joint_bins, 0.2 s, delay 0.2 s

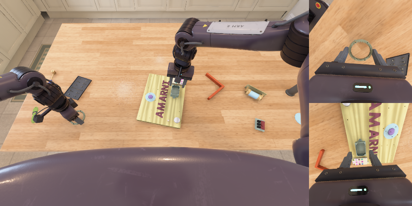R joints 94 22 -115 81 -67 7 -19, 529 -112 112, 0 0 -100, 20 98 0, 53. L joints 80 76 -109 106 -63 -10 75, 376 382 56, -1 0 -100, 69 73 0, 74. Torso joints 754. Base. Head 0 62. Camera 120 4 686, 47 0 -88, 0 -100 0

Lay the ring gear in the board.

128 127 128 127 127 128 129 122 128 128 128 127 129 129 126 148 128 128 91 128 128 128
